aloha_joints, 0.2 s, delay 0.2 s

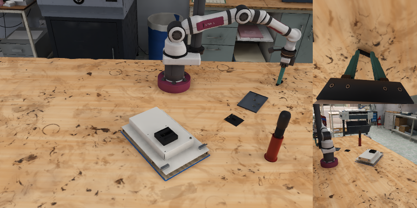R joints -93 69 49 -21 74 10, -29 551 26, 0 -1 -100, -89 46 0, 34. Camera 1276 -46 815, -80 -3 -60, -4 100 0
[-1.625, 1.199, 0.850, -0.361, 1.295, 0.167, 0.42]

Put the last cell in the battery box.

[-1.593, 1.275, 0.700, -0.387, 1.382, 0.104, 0.42]
